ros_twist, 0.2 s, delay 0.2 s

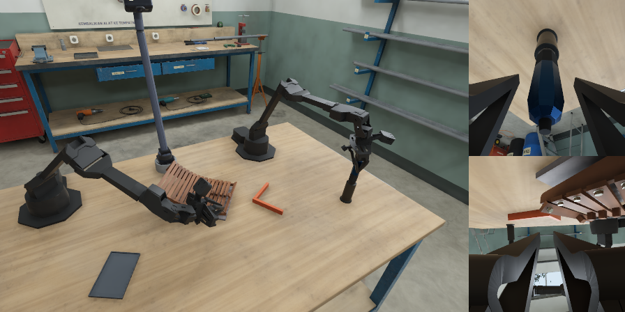R 424 74 75, -15 90 -40, -99 -17 0, 13. L 557 597 173, 12 16 -98, -78 63 0, 55. Camera 1048 -253 751, -72 43 -54, 49 87 4

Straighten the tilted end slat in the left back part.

right_twist: {linear: {x: 0.000, y: 0.000, z: 0.000}, angular: {x: 0.00, y: 0.00, z: 0.00}}
right_gripper: {position: 0.013}
left_twist: {linear: {x: -0.012, y: -0.018, z: 0.126}, angular: {x: 0.00, y: 0.00, z: -0.01}}
left_gripper: {position: 0.055}
